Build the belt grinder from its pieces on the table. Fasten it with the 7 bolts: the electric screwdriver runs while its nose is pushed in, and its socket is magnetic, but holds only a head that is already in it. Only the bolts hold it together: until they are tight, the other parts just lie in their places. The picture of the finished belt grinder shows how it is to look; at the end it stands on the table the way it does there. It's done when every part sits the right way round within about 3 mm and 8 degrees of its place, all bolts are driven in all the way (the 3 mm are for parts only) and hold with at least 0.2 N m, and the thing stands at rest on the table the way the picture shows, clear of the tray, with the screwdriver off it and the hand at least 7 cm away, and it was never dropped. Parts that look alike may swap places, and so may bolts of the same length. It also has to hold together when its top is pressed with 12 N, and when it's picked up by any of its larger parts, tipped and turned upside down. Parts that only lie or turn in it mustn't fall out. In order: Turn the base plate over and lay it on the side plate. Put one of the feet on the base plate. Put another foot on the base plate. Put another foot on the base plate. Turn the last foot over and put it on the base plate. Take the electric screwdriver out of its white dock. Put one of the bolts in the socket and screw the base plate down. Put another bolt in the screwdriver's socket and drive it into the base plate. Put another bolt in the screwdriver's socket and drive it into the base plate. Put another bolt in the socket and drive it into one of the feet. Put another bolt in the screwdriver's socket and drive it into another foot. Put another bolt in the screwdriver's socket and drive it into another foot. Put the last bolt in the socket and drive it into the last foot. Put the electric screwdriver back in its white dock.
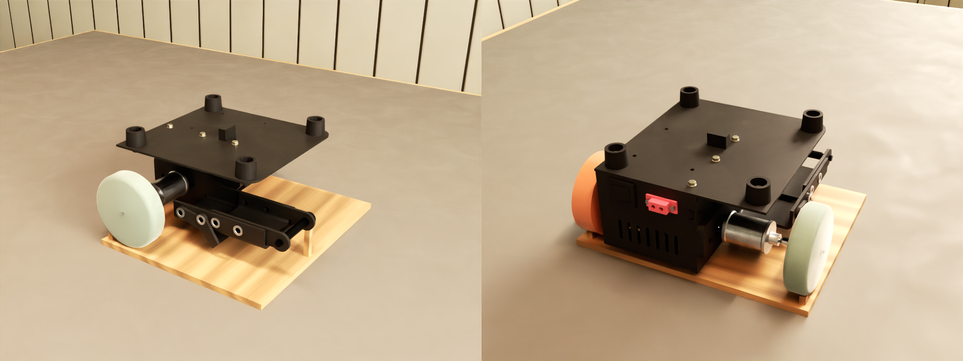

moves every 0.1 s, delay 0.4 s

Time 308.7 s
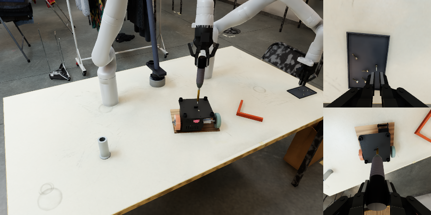C535 R545614496500594466600500499034e468526522 L714685576499600500449499586009e655559598

hold
hold
hold
hold
hold
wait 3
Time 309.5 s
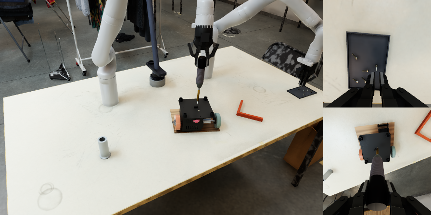C535 R545615495500594466600500499034e468526522 L714685576499600500449500586009e655559598

hold
hold
hold
hold
hold
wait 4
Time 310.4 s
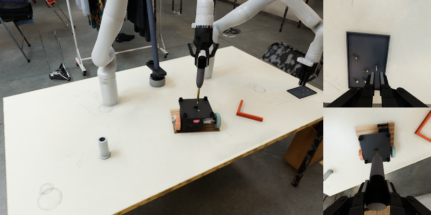C535 R545615495500594466600500499034e468526522 L714685576499600500449500586009e655558598

hold
hold
hold
hold
hold
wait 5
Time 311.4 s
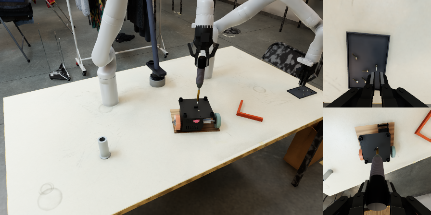C535 R545615495500594466600500499034e468526522 L714685576499600500449500586009e655559598

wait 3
L500501500
L500502500
L500503500
L500504500
L501505500
L500505500
L501505500
L500505500
L500506501
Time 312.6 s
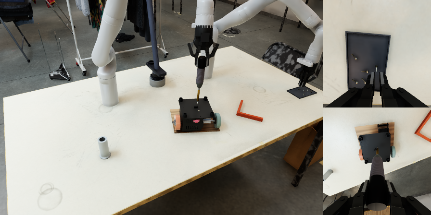C535 R545615495500594466600500499034e468526522 L715686576499600500449500586009e655559598

L500505501
L500504501
L500505500
L500505500
L500505500
